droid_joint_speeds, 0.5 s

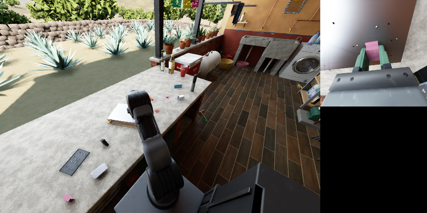R joints 26 53 76 0 51 35, 562 -243 54, 0 0 -100, -87 -49 0, 28. Torso joints 458. Base. Head -50 42. Camera -6 102 733, 48 -57 -67, -77 -64 0

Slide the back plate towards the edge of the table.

[0.10, -0.26, 0.51, 0.01, -0.25, 0.07, 1.00, 0.000, 0.000, 0.000, 0.000, 0.00, 0.00]
